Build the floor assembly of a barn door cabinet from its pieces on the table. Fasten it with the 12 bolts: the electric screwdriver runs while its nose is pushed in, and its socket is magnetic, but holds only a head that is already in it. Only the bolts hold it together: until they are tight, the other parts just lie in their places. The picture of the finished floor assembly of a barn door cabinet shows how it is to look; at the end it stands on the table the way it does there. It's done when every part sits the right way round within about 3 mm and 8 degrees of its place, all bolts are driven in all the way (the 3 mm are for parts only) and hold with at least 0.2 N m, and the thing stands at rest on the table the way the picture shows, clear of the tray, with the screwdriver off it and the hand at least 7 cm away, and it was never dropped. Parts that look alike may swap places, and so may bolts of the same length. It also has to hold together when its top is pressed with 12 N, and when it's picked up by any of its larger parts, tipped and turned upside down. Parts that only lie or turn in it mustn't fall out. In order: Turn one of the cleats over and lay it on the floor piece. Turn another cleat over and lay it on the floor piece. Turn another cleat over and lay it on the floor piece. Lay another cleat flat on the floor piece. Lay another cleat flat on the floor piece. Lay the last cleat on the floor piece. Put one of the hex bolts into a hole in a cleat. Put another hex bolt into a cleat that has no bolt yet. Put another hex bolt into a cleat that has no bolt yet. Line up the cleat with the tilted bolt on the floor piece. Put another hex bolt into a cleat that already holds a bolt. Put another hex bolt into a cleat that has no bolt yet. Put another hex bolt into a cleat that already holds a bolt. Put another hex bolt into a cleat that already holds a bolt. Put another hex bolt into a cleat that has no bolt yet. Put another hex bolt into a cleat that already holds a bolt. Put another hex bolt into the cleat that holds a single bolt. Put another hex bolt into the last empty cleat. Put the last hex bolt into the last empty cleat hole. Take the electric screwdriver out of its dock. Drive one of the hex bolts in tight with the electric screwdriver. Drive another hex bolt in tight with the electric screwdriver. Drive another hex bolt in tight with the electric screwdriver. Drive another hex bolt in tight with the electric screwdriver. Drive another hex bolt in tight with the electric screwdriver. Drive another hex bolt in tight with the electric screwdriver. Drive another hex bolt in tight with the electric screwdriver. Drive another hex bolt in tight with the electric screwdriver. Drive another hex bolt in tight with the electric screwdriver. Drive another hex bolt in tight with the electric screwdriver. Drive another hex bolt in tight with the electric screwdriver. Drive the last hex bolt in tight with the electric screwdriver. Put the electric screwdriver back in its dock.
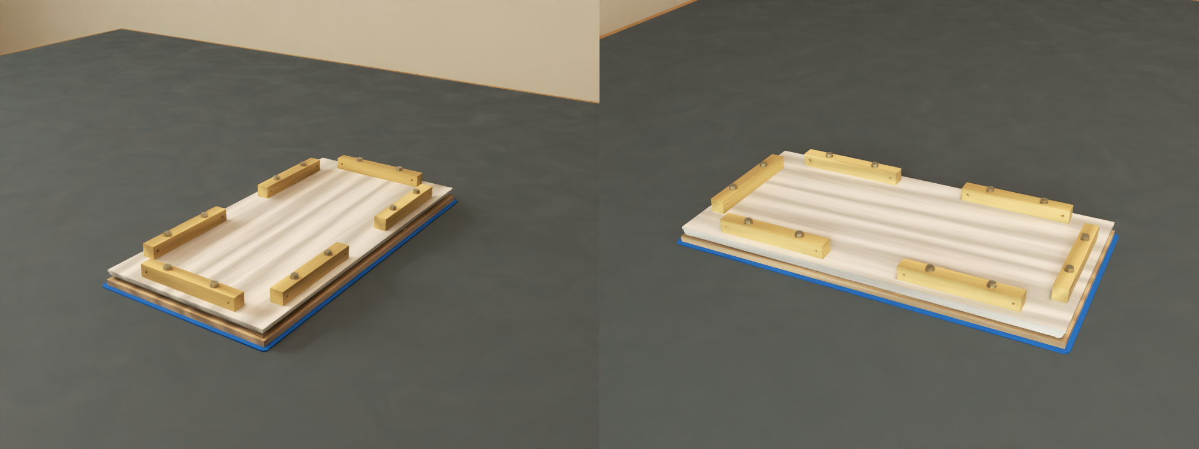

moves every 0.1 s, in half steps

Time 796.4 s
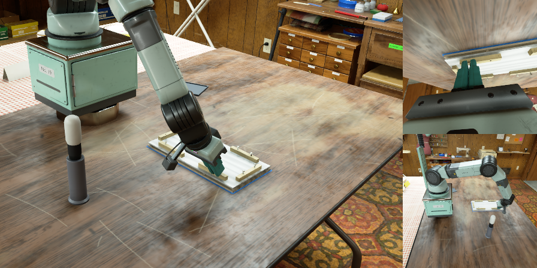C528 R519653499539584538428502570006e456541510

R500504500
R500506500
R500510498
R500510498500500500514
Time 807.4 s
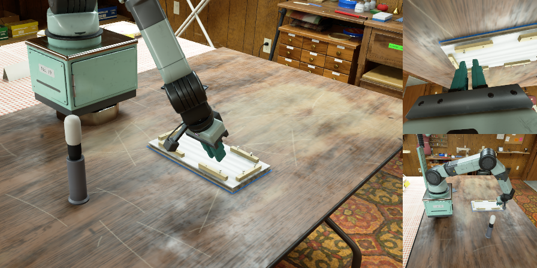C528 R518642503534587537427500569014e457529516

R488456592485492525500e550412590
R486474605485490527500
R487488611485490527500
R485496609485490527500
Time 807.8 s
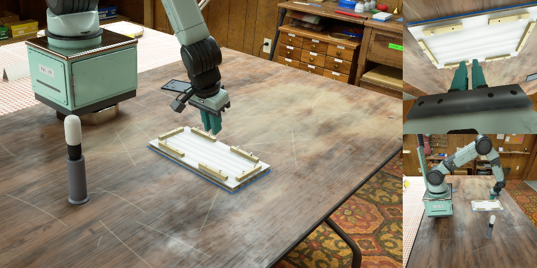C528 R516636524516595528424493564014e467514534

R487496611483490526500
R487496611483490526500
R489498612484492523500
R488500614484492522500
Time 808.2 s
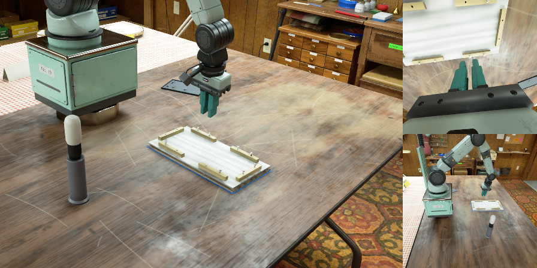C528 R513635547497598517421487560014e478507557

R487500611484492522503
R488498604484490522500
R486496605483490520500e523500626
R480498606482492520495
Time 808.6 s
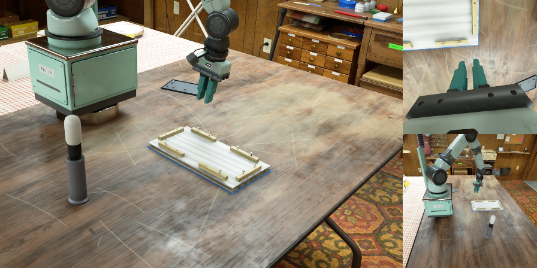C528 R510635569483598505420483557017e484506581

R479498610481492518500
R481496612481490518500
R484494613483490516500
R482496607483492516500
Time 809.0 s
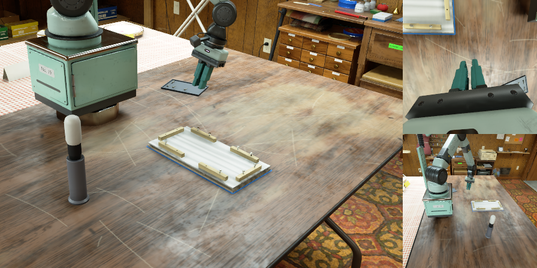C528 R506634593471595490418480555012e483507606

R480498606482492514500
R477498609480490514500
R475498609480490514503
R475498611480492512500e473534593
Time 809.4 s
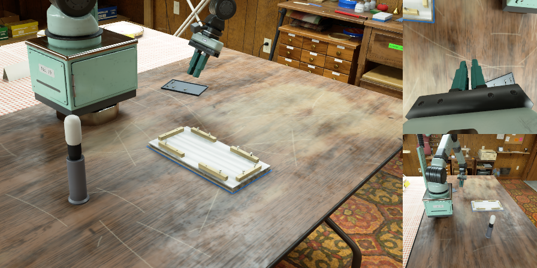C528 R502633612463590477417480552012e479512625

R475498609480492510496
R474498607480490510500
R475500599480490510500
R469504602480492510500
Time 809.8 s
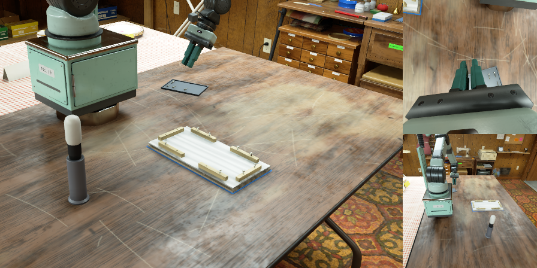C528 R496633637458582460415481550011e474520642

R465510603480490510500
R470520596479490508500e475576570
R473534591477490507500
R475554582477492507500
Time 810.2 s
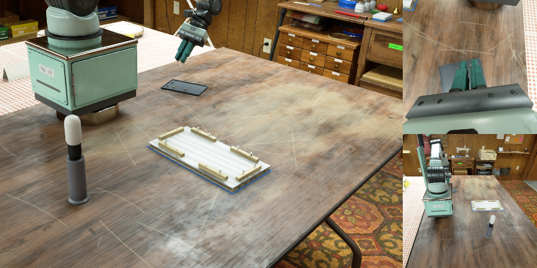C528 R489637658457571445413484546011e469536657

R481568561483492505500
R487574537489494504500
R493566518492496502500
R498550502
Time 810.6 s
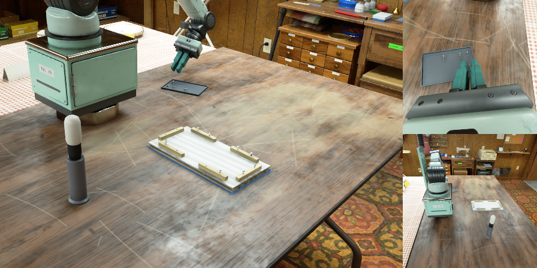C528 R486649667458564436411486544011e468557663

R498536498
hold
hold
hold
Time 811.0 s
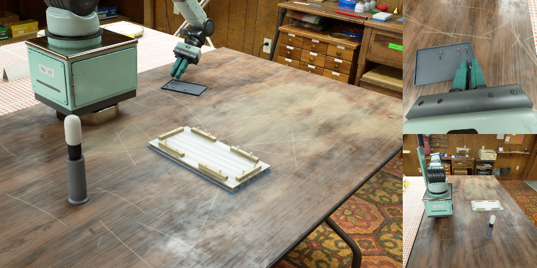C528 R486655667458564435411486544011e468561663

hold
hold
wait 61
R497502495
R493504487
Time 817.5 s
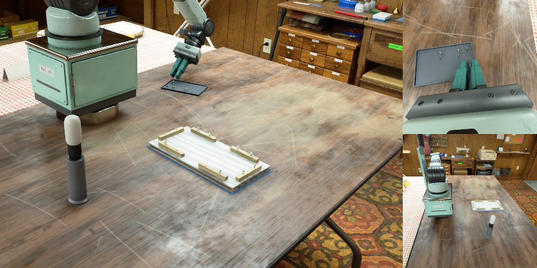C528 R486655666458564435411486544011e468561663

R491508485
R494512491
R497514496
R502512500
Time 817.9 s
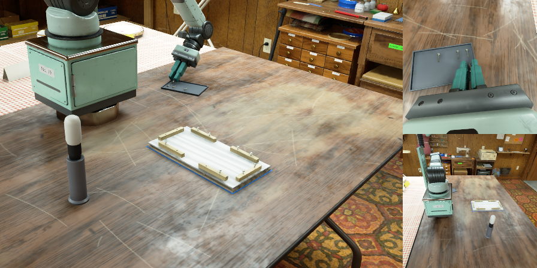C528 R484658664458564435411486544011e468561663

hold
R502502500
hold
R500502500500500500489
hold
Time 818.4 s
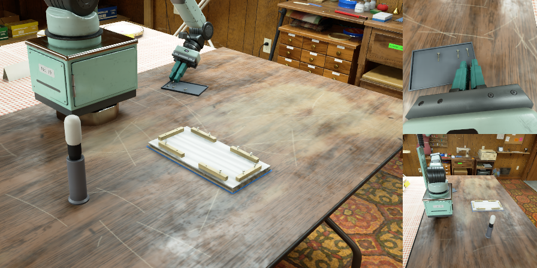C528 R485658664458564435411486544011e468562663

R500502500
hold
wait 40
R500496500
R500476500
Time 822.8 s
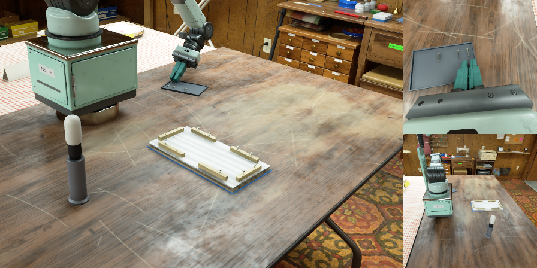C528 R485658664458564435411486544006e469562663

R502454498502502500500
R502434489508502500500e494420491
R506424476514504499500
R514418457522506498500
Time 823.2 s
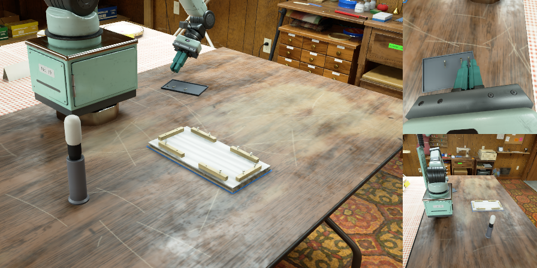C528 R485646662457567440412484544006e468547661

R526426436526508497500
R536450422526508499500
R541470408526508497500
R540488402526508495500e530440427
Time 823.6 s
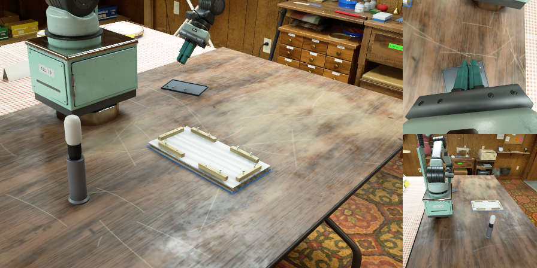C528 R492635646456578456414477546006e473525647

R538498401525508493500
R538504395525508493500
R535506397525506493500
R531508400525506491500
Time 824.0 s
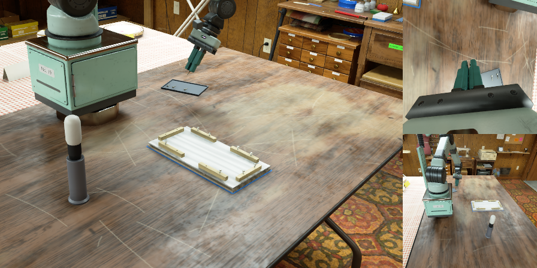C528 R500635625458587474415472546006e480516630

R527508401524506489500e526474413
R527506397524506487500
R523506402522506488500
R523508400522506488500
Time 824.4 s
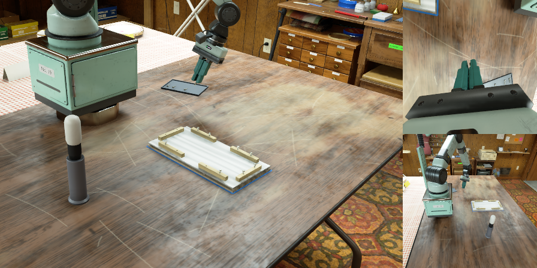C528 R505636607463592489415472545006e485511610

R522512394522506486500
R517510391521506484500
R513506391521506484500
R513504389521506484500e492498379
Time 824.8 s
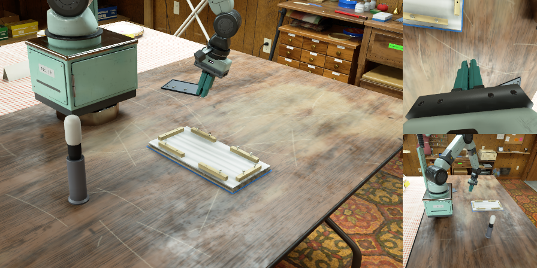C528 R509638584473596505414474544006e487510586

R513506391521506482500
R510508394520506480500
R507508391520506480500
R503508393518506478500
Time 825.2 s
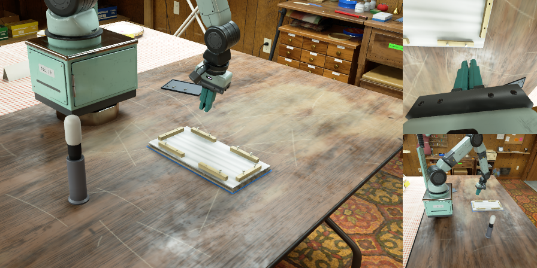C528 R512640559488597522413479544006e483511560

R499508392518506478500
R498508394518506476500
R497508393517508474500e438532390
R497510391517508474500
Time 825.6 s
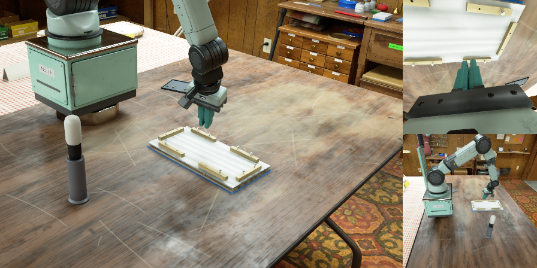C528 R512641537505594535412488546006e471516536

R497510391517508472500
R498512394517506472500
R496514399513506475500
R500522416511504482500
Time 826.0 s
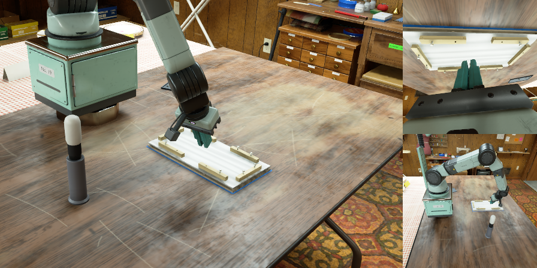C528 R511644515524586545413499549006e457528516

R501530441506504489500
R499536465
R502530487
hold
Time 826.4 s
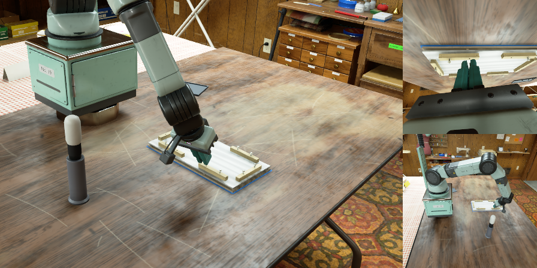C528 R511650506529584547414502550006e455537511

R500506500
hold
hold
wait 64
R500502500
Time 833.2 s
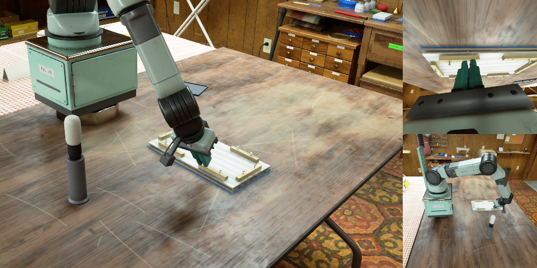C528 R511651506529584546414502550006e455538511

R500504500
R500506500
R500506500500500498500
hold
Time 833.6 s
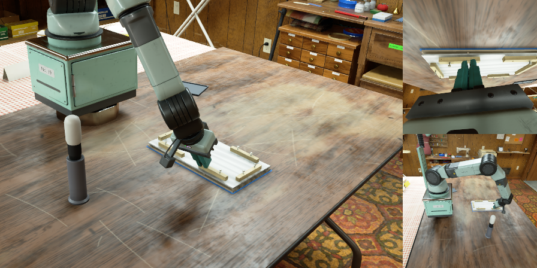C528 R511652506529584546414502550006e455538510

R500502500
R502502500
hold
R500502500
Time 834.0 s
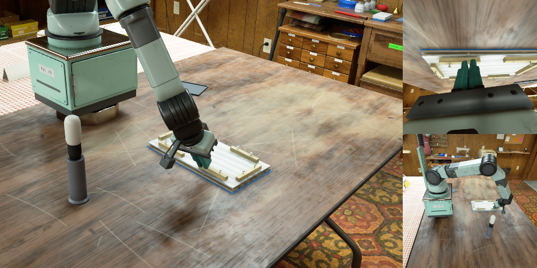C528 R511652506529584546414503550006e455539510

R500504502
R500506502
R500510502
R500500500
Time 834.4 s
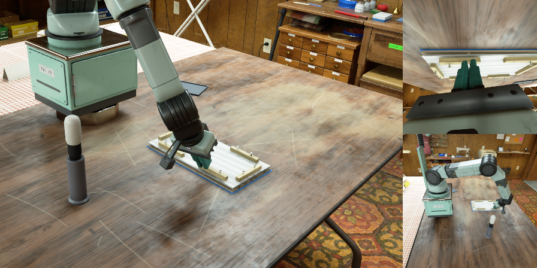C528 R511652506530583547414503550006e455539510

hold
hold
hold
hold
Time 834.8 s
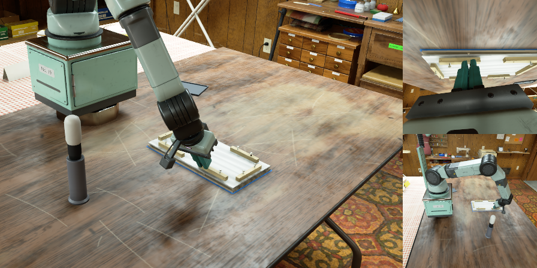C528 R511652506529584546414503550006e455539510

hold
hold
hold
hold
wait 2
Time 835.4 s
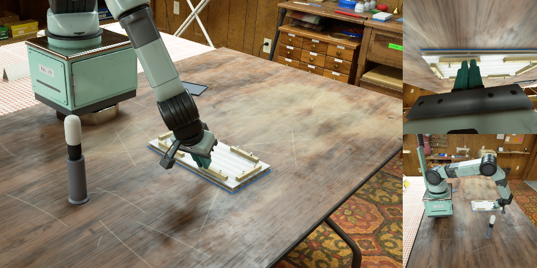C528 R511652506529584546414503550006e455539510

hold
hold
hold
hold
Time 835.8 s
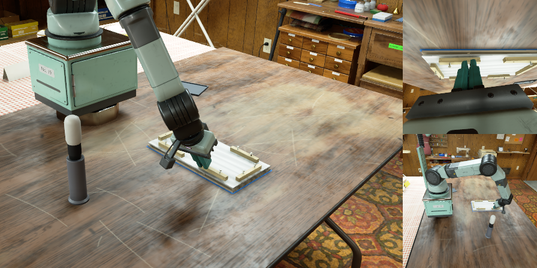C528 R511652506529584546414503550006e455539510

hold
hold
hold
hold
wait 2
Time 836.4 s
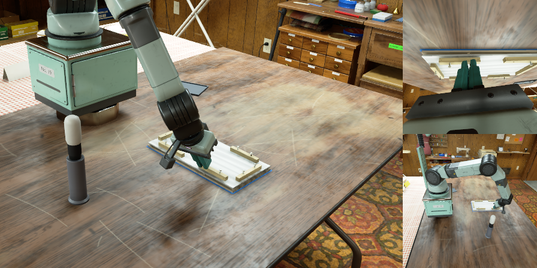C528 R511652506529584546414503550006e455539510

hold
hold
hold
hold
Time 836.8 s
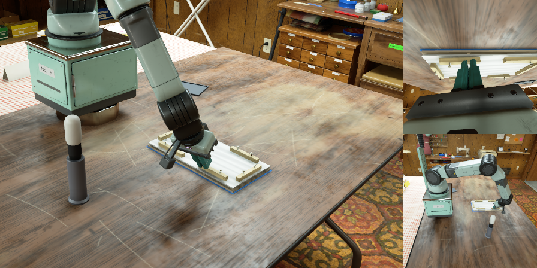C528 R511652506529584546414503550006e455539510

hold
hold
hold
hold
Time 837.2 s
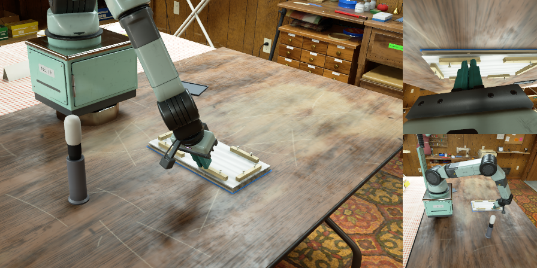C528 R511652506529584546414503550006e455539510

hold
hold
hold
R498498500
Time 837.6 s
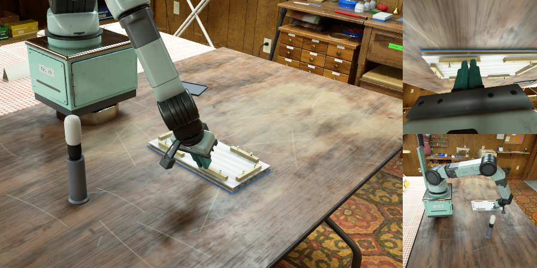C528 R511652506529584546414503550006e455539510

hold
hold
hold
R500502502
